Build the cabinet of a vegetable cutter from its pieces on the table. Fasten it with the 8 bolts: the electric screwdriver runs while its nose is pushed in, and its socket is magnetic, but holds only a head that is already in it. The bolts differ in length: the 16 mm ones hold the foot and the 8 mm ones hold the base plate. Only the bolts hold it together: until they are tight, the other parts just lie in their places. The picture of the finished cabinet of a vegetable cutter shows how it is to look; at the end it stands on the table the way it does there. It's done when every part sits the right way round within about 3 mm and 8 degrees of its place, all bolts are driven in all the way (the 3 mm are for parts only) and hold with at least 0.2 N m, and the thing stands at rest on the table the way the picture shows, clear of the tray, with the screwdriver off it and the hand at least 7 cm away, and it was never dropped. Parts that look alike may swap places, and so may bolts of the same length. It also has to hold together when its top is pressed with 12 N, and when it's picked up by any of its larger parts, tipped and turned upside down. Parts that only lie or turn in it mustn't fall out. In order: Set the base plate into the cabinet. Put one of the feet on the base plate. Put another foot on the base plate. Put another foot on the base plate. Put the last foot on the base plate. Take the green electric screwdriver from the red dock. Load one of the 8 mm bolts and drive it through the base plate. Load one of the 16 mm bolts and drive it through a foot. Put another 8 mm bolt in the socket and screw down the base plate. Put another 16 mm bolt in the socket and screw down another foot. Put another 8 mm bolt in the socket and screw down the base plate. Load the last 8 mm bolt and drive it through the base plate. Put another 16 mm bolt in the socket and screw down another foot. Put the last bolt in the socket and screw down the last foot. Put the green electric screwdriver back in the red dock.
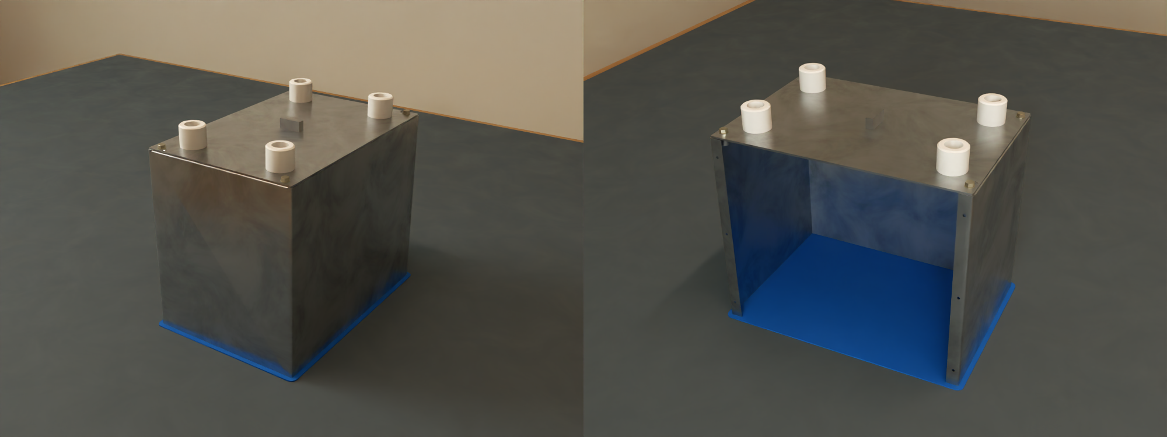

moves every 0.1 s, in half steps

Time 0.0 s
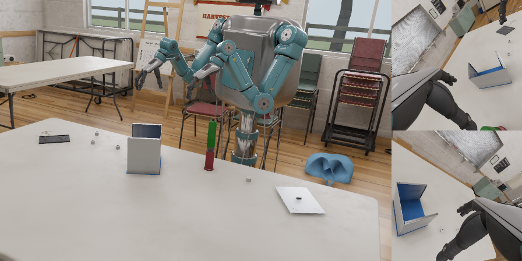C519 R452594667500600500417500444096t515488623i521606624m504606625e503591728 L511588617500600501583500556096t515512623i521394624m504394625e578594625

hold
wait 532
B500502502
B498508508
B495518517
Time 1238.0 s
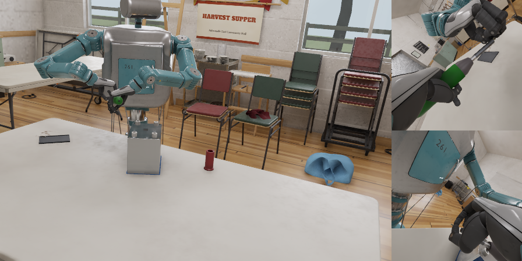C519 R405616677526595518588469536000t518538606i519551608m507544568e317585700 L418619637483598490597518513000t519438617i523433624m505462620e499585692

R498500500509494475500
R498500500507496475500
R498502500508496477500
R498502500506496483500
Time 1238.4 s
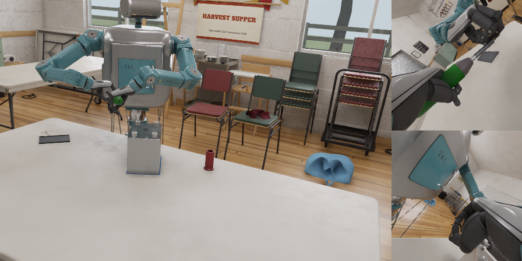C519 R405616677543586526578450537000t518538606i519551608m507544568e317589703 L418619637483598490598518513000t519438617i523433624m505462620e499585692

R500500500
hold
hold
R500500500500500500500
hold
Li498516495
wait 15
Lt504484490
hold
hold
hold
hold
hold
hold
hold
hold
hold
hold
hold
hold
hold
Ri500498499
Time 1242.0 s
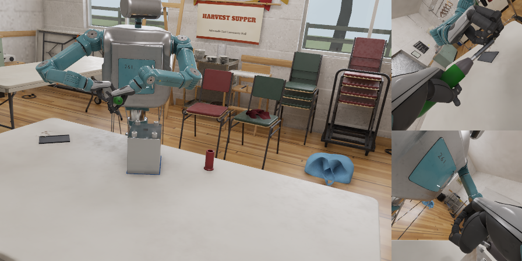C519 R405616677545585527577448537000t518538606i519551608m507544568e318590703 L418619637483598490598518513000t519438617i523433624m505462620e499585692

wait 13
Li497517494
hold
hold
hold
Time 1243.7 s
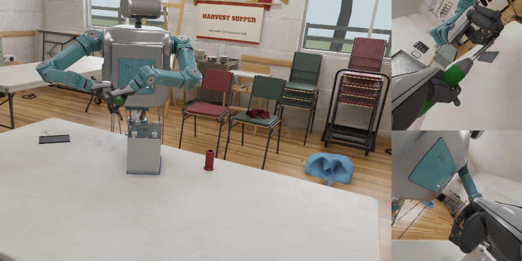C519 R405616677545585527577448537000t518538606i519551608m507544568e318590703 L418619637483598490598518513000t518438617i521432624m505462620e499585692

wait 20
Lm501505497
hold
Lm500504498
Lm500502499
hold
Lm500504498
Lm501505497
hold
hold
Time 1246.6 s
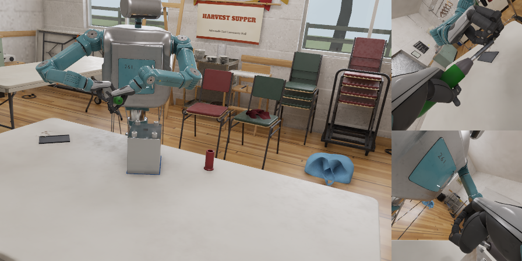C519 R405616677545585527577448537000t518538606i519551608m507544568e318590703 L418619637483598490598518513000t518438617i521432624m505462620e499585692

Lm500503499
Lm500502500
Lm500503499
Lm501505496
Lm501506495
Lm501505497
Lm500502499
Lm500502500
hold
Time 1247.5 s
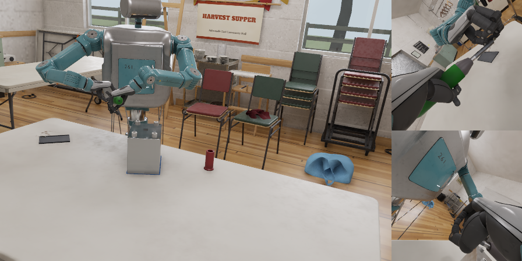C519 R405616677545585527577448537000t518538606i519551608m507544568e318590703 L418619637483598490598518513000t518438617i521432624m505462620e499585692

Lm500505497
hold
Lm501506496
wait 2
Lm500503499
Lm500502499
Lm500503498
Lm501505497
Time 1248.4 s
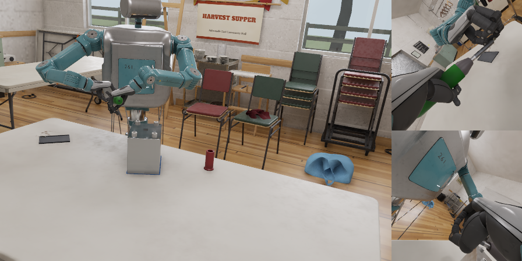C519 R405616677545585527577448537000t518538606i519551608m507544568e318590703 L418619637483598490598518513000t518438617i521432624m505461620e499585692

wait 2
Lm500503499
Lm500502499
Lm500503498
Lm501506496
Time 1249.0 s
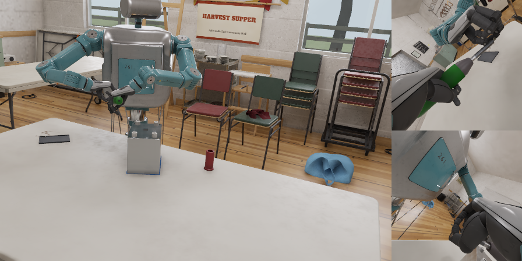C519 R405616677545585527577448537000t518538606i519551608m507544568e318590703 L418619637483598490598518513000t518438617i521432624m505461620e499585692

hold
hold
Lm500503498
Lm500502499
Lm500503499
Lm501505497
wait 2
Lm500503499
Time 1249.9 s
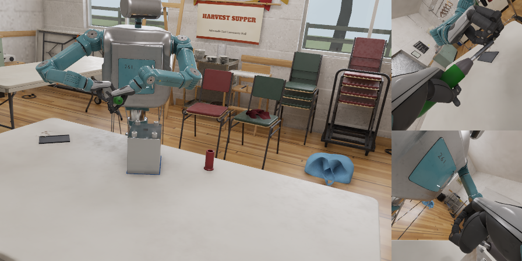C519 R405616677545585527577448537000t518538606i519551608m507544568e318590703 L418619637483598490598518513000t518438617i521432624m505462620e499585692

Lm500502499
Lm500503498
Lt505484490m501505497
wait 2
Lm500503499
Lm500502499
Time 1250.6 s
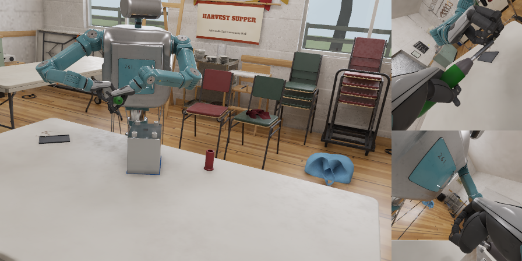C519 R405616677545585527577448537000t518538606i519551608m507544568e318590703 L418619637483598490598518513000t518438617i521432624m505462620e499585692

Lm500503498
Lm501506496
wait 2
Lm500503498
Lm500502499
Lm500503499
Li500517494m500505497
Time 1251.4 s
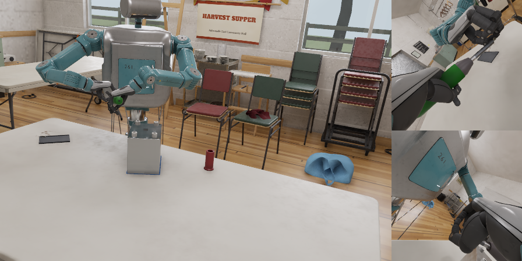C519 R405616677545585527577448537000t518538606i519551608m507544568e318590703 L418619637483598490598518513000t518438617i521432624m505461620e499585692

hold
Lm501506496
Li498516495
Lm500504498
Lm500502499
Lm500503499
Lm500504497
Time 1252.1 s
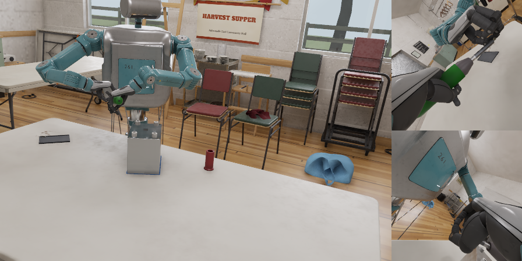C519 R405616677545585527577448537000t518538606i519551608m507544568e318590703 L418619637483598490598518513000t519438617i522432624m505462620e499585692

Lm501505497
hold
hold
Lm500502499
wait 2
Lm500505497
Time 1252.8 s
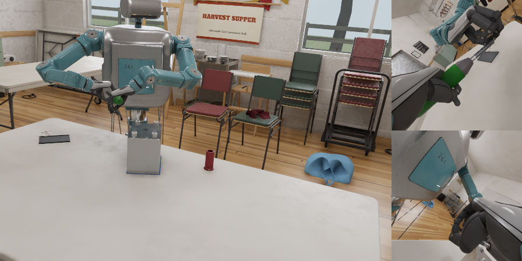C519 R405616677545585527577448537000t518538606i519551608m507544568e318590703 L418619637483598490598518513000t519438617i522432624m505462620e499585692

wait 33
Li498517494
hold
Li499517494
hold
hold
hold
hold
hold
R500500502502502498500
R500500500503506494500 L502496500
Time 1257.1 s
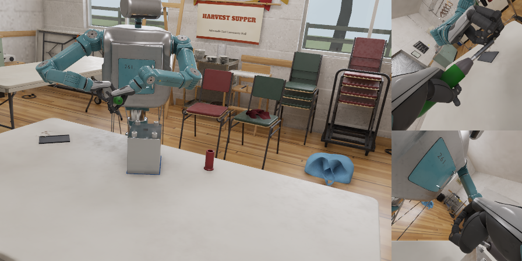C519 R405616678545585527577448536000t518538606i519551608m507544568e318590703 L418619637483598490598518513000t519438617i522433624m505462620e499585692

R498500500505508491500 L502494498
R498500500505510489500 L500494500
R500500500505508491500
hold
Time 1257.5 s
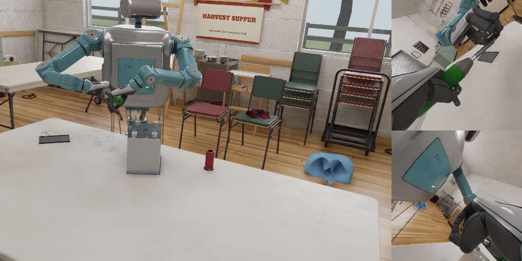C519 R405615677553581527575441529000t518538606i519551608m507544568e316591706 L418619637483598490598518513000t519438617i522433624m505462620e499585692

R500500500500502498500
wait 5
L500496500
hold
hold
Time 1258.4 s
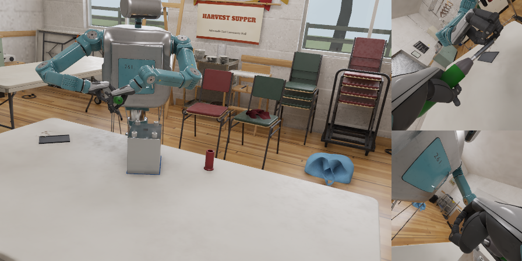C519 R405615677553580526575441529000t518538606i519551608m507544568e316592707 L418619637483598490598518513000t519438617i522433624m505462620e499585692

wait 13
Li498517494
hold
hold
hold
hold
hold
hold
hold
Lm500504498
hold
hold
hold
hold
hold
hold
hold
hold
hold
hold
hold
hold
Lm501505497
hold
hold
Lm500503499
Lm500502499
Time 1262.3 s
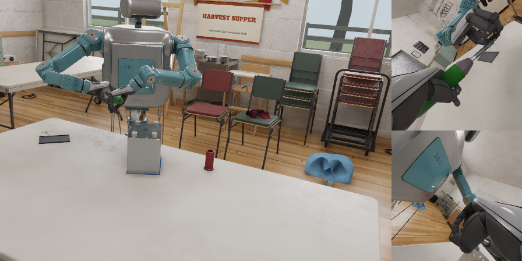C519 R405615677553580526575441529000t518538606i519551608m507544568e316592707 L418619637483598490598518513000t518438617i522433624m505462620e499585692

Lm500503498
Lm501505497
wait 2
Lm500503498
Lm500503499
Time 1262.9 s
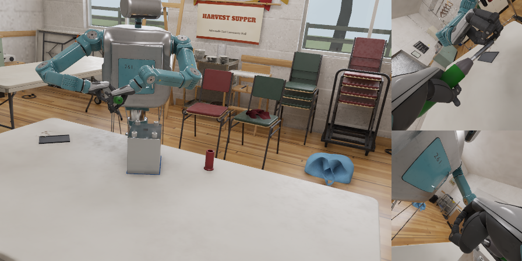C519 R405615677553580526575441529000t518538606i519551608m507544568e316592707 L418619637483598490598518513000t518438617i522433624m505462620e499585692

hold
Lm500505497
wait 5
Ri501497498
hold
hold
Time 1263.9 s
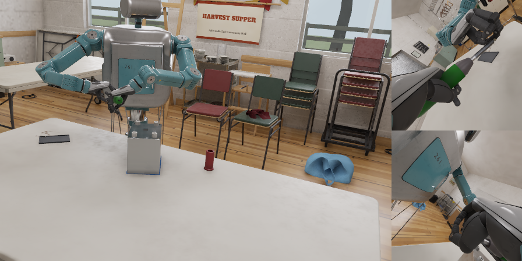C519 R405615677553580526575441529000t518538606i520551608m507544568e316592707 L418619637483598490598518513000t519438617i522433624m505462620e499585692

hold
hold
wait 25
Ri500498499
hold
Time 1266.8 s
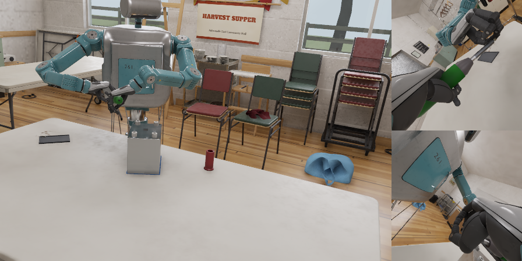C519 R405615677553580526575441529000t518538606i520551608m507544568e316592707 L418619637483598490598518513000t519438617i522433624m505462620e499585692

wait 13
Lm501506496
hold
Lm501505497
Lm500503498
Lm500503499
hold
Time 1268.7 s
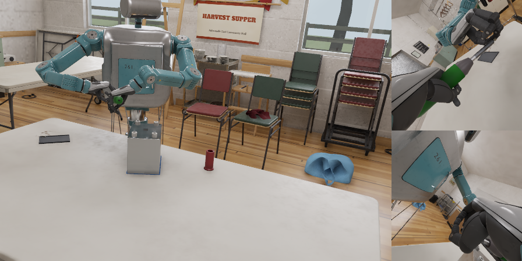C519 R405615677553580526575441529000t518538606i519551608m507544568e316592707 L418619637483598490598518513000t519438617i522433624m505462620e499585692

Lm500504498
Lm501505496
Rt501502499
Lm500505497
Lm500503499
hold
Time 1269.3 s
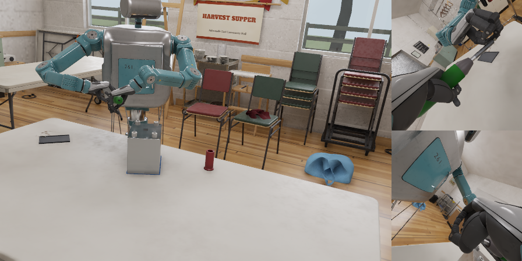C519 R405615677553580526575441529000t518538606i519551608m507544568e316592707 L418619637483598490598518513000t518438617i522433624m505463619e499585692

Lm500504498
hold
hold
hold
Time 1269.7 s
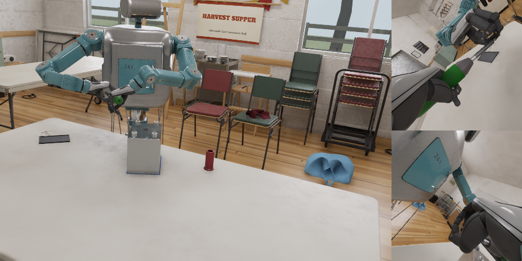C519 R405615677553580526575441529000t519538606i519551608m507544568e316592707 L418619637483598490598518513000t518438617i522433624m505462620e499585692

hold
hold
Lm501505497
hold
hold
Lm500503498
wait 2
Lm500504498
Rt500502499
hold
Lm501505497
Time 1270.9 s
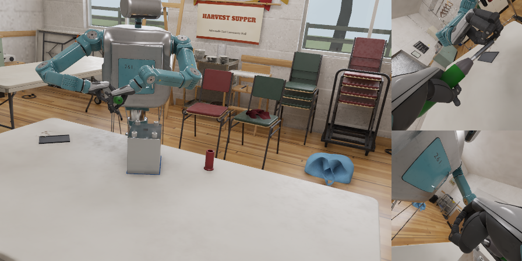C519 R405615677553580526575441529000t518538606i519551608m507544568e316592707 L418619637483598490598518513000t519438617i522433624m505462620e499585692

hold
hold
Lm500503498
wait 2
Lm500504498
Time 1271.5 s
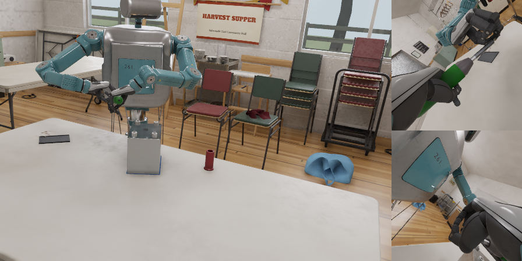C519 R405615677553580526575441529000t518538606i519551608m507544568e316592707 L418619637483598490598518513000t518438617i522433624m505462619e499585692

hold
hold
Lm501505497
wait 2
Lm500503498
Lm500503499
hold
Lm500504498
hold
Lm501505496
hold
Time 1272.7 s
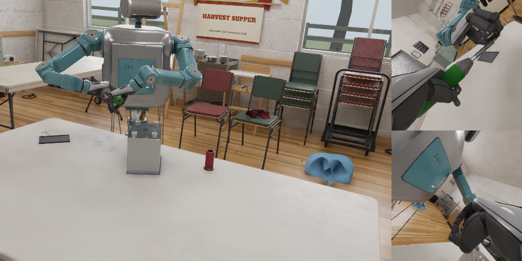C519 R405615677553580526575441529000t518538606i519551608m507544568e316592707 L418619637483598490598518513000t518438617i522433624m505462619e499585692

Lm500504497
Lm500503499
hold
Lt504483490
Lm500504497
hold
Lt505483489
Lm500504498
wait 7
Rt499502499
hold
